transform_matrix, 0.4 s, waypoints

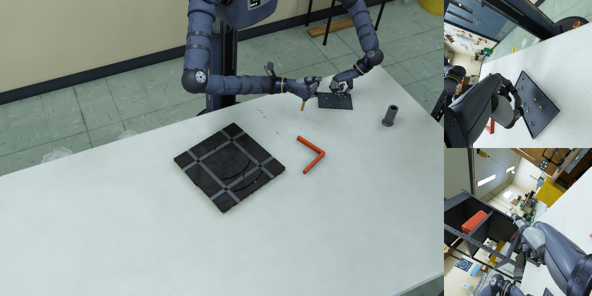R 503 -12 259, 26 95 19, 96 -27 3, 0, tips 66 95 80, 22 35 68, 5 30 60, -11 27 56, -28 41 72. L 480 173 34, 25 -36 -90, 82 57 0, 0, tips 18 -39 106, 19 -53 107, 7 -44 67, -10 -42 60, -21 -40 55. Base. Camera 1246 -1119 1369, -49 41 -77, 64 77 0
right matrix: -0.077 0.962 0.262 0.503 -0.178 -0.272 0.946 -0.012 0.981 0.026 0.192 0.259; gripper: 0.000; thumb: 0.066 0.095 0.080; index: 0.022 0.035 0.068; middle: 0.005 0.030 0.060; ring: -0.011 0.027 0.056; little: -0.028 0.041 0.072
left matrix: -0.511 0.823 0.248 0.480 0.743 0.568 -0.355 0.173 -0.433 0.003 -0.901 0.034; gripper: 0.000; thumb: 0.018 -0.039 0.106; index: 0.019 -0.053 0.107; middle: 0.007 -0.044 0.067; ring: -0.010 -0.042 0.060; little: -0.021 -0.040 0.055
base: 0.000 0.000 0.000

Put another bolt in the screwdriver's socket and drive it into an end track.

right matrix: 0.093 0.952 0.293 0.544 -0.325 -0.249 0.912 0.078 0.941 -0.180 0.286 0.245; thumb: 0.064 0.096 0.080; index: 0.022 0.035 0.064; middle: 0.005 0.032 0.059; ring: -0.011 0.029 0.053; little: -0.028 0.041 0.071
left matrix: -0.497 0.747 0.442 0.474 0.563 0.665 -0.491 0.172 -0.660 0.005 -0.751 0.032; thumb: 0.018 -0.041 0.105; index: 0.019 -0.051 0.106
